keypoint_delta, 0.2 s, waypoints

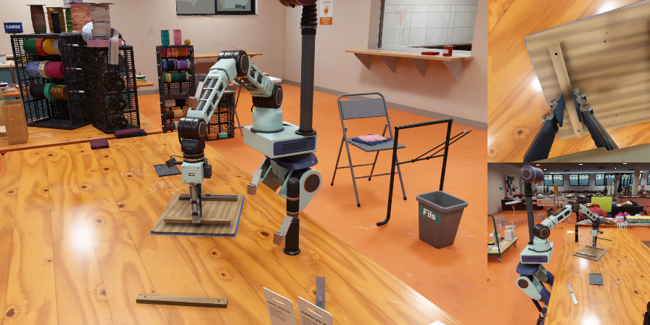R -156 576 1234, 0 100 0, 9 0 100, 20. Base. Camera 620, -1 31 95, 100 2 0

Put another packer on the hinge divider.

R500502500502499520498499480 B500500500
